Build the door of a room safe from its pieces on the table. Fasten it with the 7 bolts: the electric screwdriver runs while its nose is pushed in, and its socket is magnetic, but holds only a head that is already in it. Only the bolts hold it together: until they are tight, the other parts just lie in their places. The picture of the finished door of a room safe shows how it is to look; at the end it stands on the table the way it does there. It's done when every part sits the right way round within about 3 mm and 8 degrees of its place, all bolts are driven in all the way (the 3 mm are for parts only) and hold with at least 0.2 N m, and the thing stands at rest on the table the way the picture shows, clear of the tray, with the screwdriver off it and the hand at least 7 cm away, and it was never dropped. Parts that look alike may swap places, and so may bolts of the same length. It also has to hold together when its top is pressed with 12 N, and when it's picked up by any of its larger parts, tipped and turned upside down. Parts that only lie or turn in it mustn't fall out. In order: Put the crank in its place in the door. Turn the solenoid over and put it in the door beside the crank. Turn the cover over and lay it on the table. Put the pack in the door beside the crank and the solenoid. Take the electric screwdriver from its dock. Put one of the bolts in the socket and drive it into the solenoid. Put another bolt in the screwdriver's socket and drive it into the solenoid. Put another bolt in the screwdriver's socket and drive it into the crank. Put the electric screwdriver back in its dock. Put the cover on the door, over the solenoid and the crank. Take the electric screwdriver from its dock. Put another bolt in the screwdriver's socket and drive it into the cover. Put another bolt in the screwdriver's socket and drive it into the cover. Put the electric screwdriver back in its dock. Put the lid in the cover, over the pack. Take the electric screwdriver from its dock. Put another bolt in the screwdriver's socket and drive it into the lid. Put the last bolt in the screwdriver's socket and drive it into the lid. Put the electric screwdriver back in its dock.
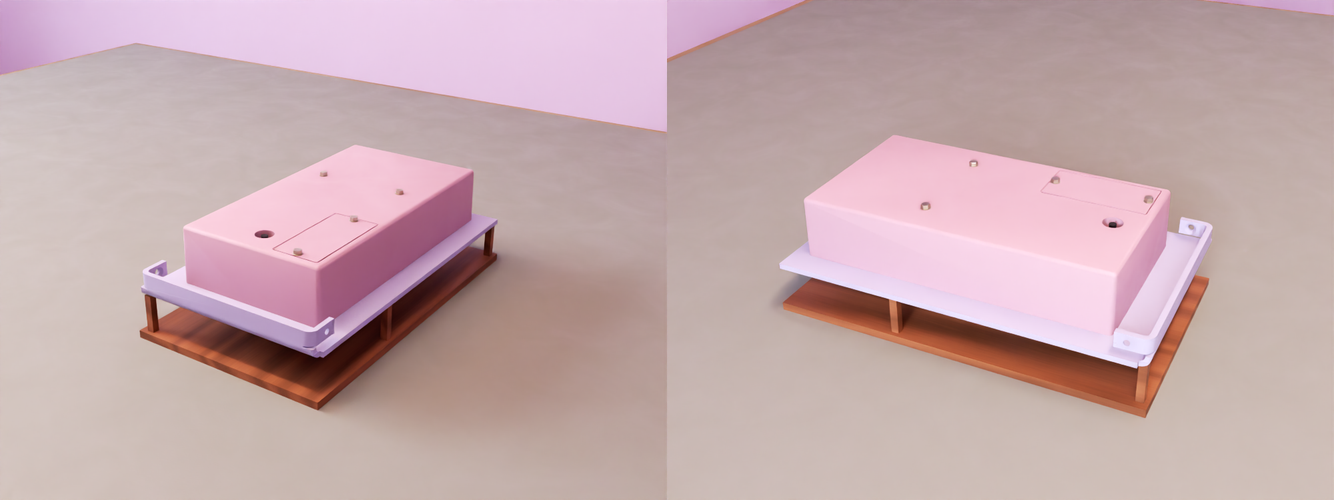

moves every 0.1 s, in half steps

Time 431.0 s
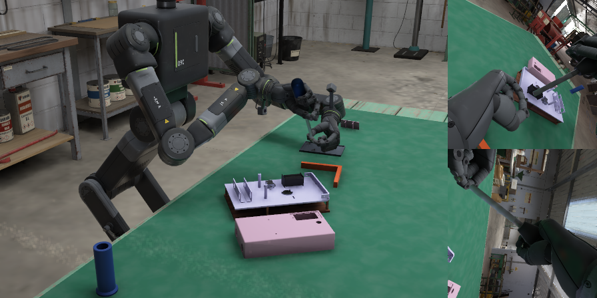C521 R561616616534536413593472525000t517548622i523558624m505551624r490537575l477536572e465634608 L568647644421529447441482578000t518461606i520449608m506455563r490457556l478458551e538631743

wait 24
Li502513491
hold
hold
hold
hold
hold
hold
hold
hold
hold
hold
hold
hold
hold
L497494500
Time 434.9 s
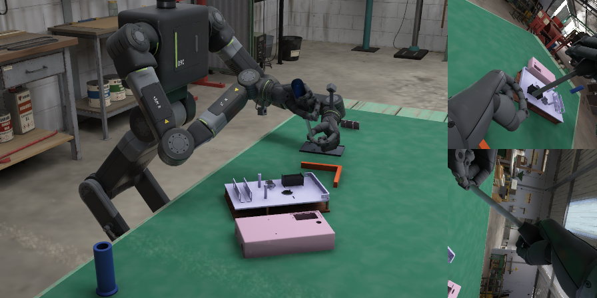C521 R561616616534536413593472525000t517548622i523558624m505551624r490537575l477536572e465634608 L568647644421529447441482578000t518461606i520449608m506455563r490457556l478458551e538631743

L497490497
L497486497
L496484496
L496484496
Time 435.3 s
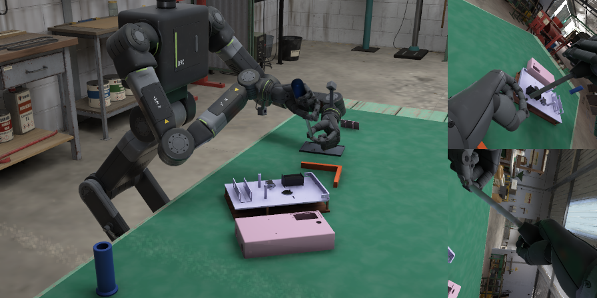C521 R561616616534536413593472525000t517548622i523558624m505551624r490537575l477536572e465634608 L567645643421529447441482578000t518461606i520449608m506455563r490457556l478458551e539631743

L496486496
L497490497
hold
L497496500
L497496500
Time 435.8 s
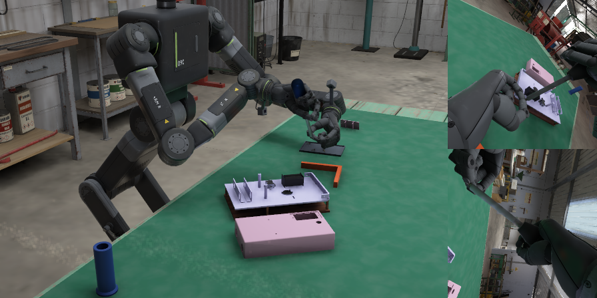C521 R561616616535536413593472525000t517548622i523558624m505551624r490537575l477536572e465634608 L567644643421529447441482578000t518461606i520449608m506455563r490457556l478458551e539630743

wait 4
L496498498
hold
L496498496
L497496497
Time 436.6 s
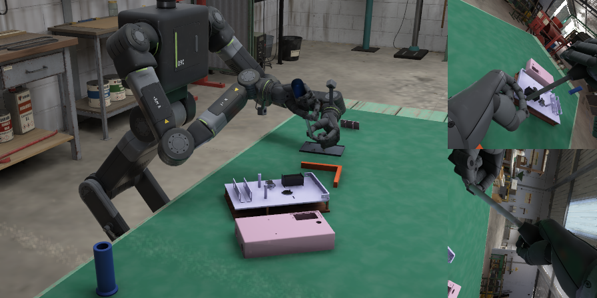C521 R561616616535536413593472525000t517548622i523558624m505551624r490537575l477536572e465634608 L567644642421529447441482578000t518461606i520449608m506455563r490457556l478458551e539631743

hold
hold
R499496501500500500500
hold
hold
hold
L496496498
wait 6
L496494498
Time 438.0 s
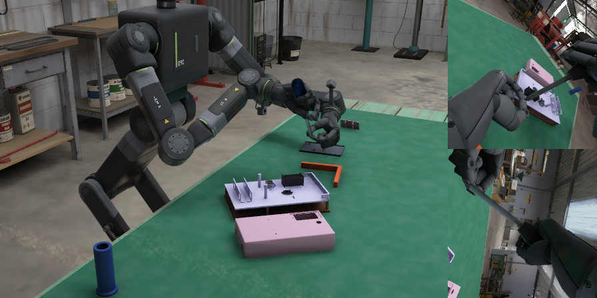C521 R561616616535536413593473526000t517548622i523558624m505551624r490537575l477536572e465634608 L567644642421529447441482578000t518461606i520449608m506455563r490457556l478458551e539631743

L496490498
L493488498
L493486498
L493486496
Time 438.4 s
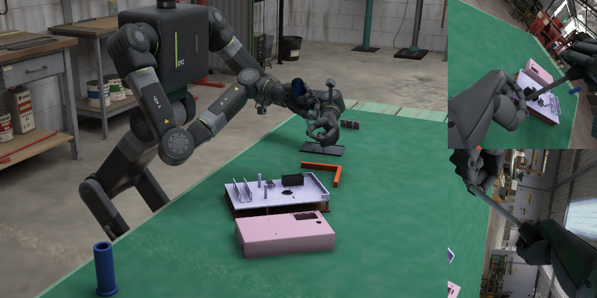C521 R561616616535536414593472526000t517548622i523558624m505551624r490537575l477536572e465634608 L567643642421529447441482578000t517461606i520449608m506455563r490457556l478458551e539631744

L493486496
hold
hold
L496492496
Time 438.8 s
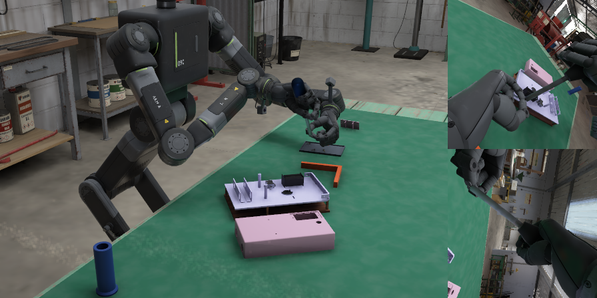C521 R561616616535537414592472526000t517548622i523558624m505551624r490537575l477536572e465634608 L566642642421529447441482578000t518461606i520449608m506455563r490457556l478458551e539630744

hold
hold
hold
hold
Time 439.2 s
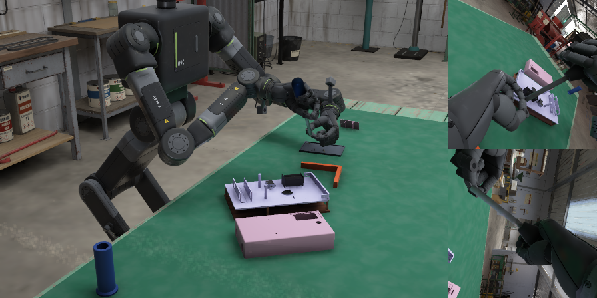C521 R561616616535536414592472526000t517548622i523558624m505551624r490537575l477536572e465634608 L566642642421529447441481578000t518461606i520449608m506455563r490457556l478458551e539630744

L496494498i502512492
L497498500t502491495i501508495
L497500500t500498499i500501499
L497498500t500501500i500499500
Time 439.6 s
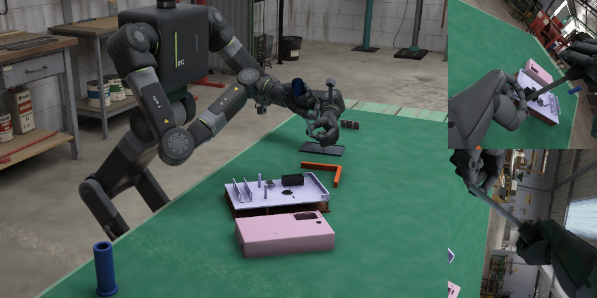C521 R561616616535536414593472526000t517548622i523558624m505551624r490537575l477536572e465634608 L566643642421529447441482578000t518461606i520449608m506455563r490457556l478458551e539631744

Lt500502500i499498500
Lt500503500i500497501
Lt500504500
Lt500505500i499492500m500501503r500501502l500501502
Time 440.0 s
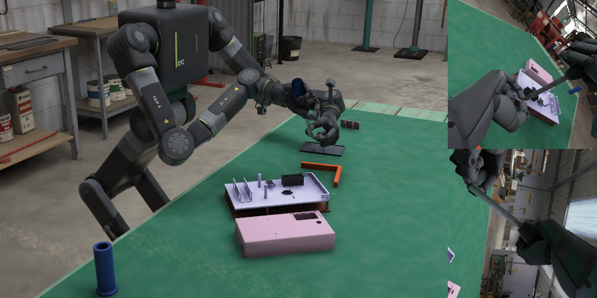C521 R561616616535536414593472526000t517548622i523558624m505551624r490537575l477536572e465634608 L566643642421529447441482578000t518464606i520447608m506455563r490457556l478458551e539631744

Lt500502500i499491500m500502507r500501504l500501503
Li499491500m500502507r500503505l500502503
Li499497500m500501507r500501506l501502505
Li499501500m500500505r500500504l501501503
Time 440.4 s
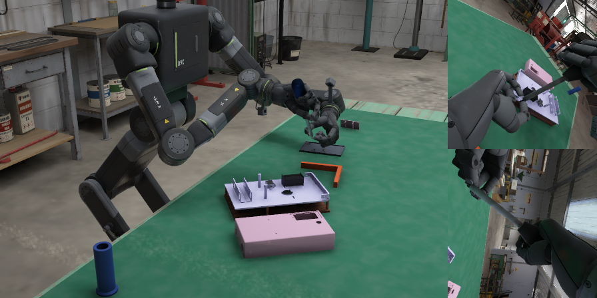C521 R561616616535536413593473526000t517548622i523558624m505551624r490537575l477536572e465634608 L566642642421529447441482578003t518466606i518438608m506457571r490460562l478460556e539631744

Lr500499504l500500503
Li500502500r500500502l500500502
Lr500500502
Lm500500501r500501501
Ll501500501
hold
Ll501500501
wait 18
R496494498 L500498500
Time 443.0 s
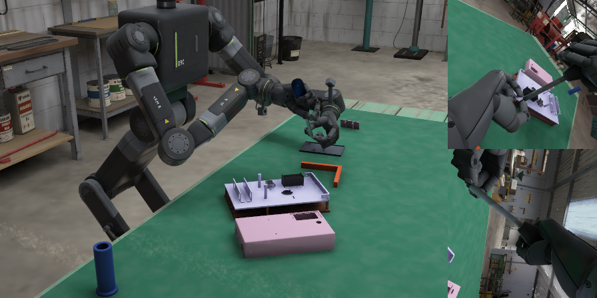C521 R561616616535535413593472526000t517548622i523558624m505551624r490537575l477536572e465634608 L566642642421529447441482578002t518466606i518440608m506457574r490460566l479461559e539631744

R492486494e503494489 L506500506
R486474486500500503500 L510502510
R479462470493500507500 L514502512
R471458453486500514500 L513498510
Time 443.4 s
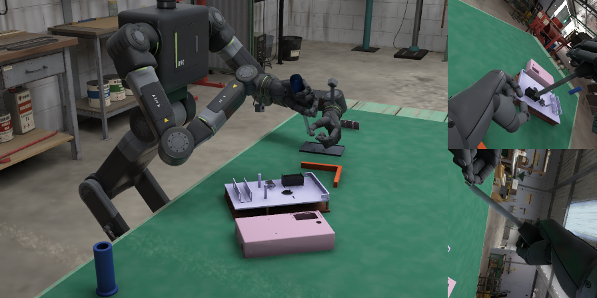C521 R559612614534535413593475526000t517548622i523558624m505551624r490537575l477536572e465632605 L568643644421529447441482578002t518466606i518440608m506457574r490460566l479461559e539630744

R465464431477500519500
R461478419471500525500
R460498406465500528500
R462516406467500529500e439466428
